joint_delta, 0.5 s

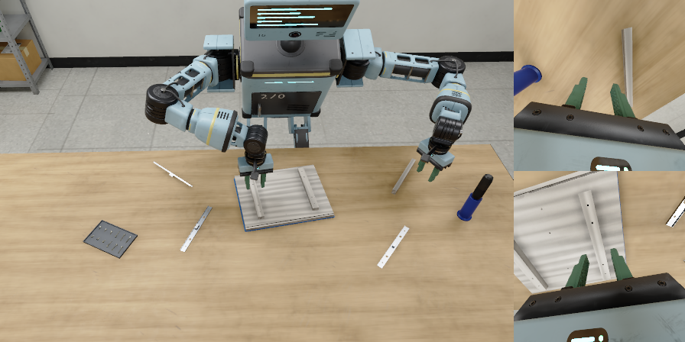R joints 132 34 -108 115 -87 75 70, 451 -132 841, 1 -1 -100, 15 -99 1, 41. L joints 102 84 -74 110 87 -88 -36, 426 476 847, 0 0 -100, -88 -47 0, 44. Torso joints 350. Base. Camera 1352 -167 1871, -68 3 -73, 4 100 0

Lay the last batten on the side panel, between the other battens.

L454514488440489562670500 B500500500
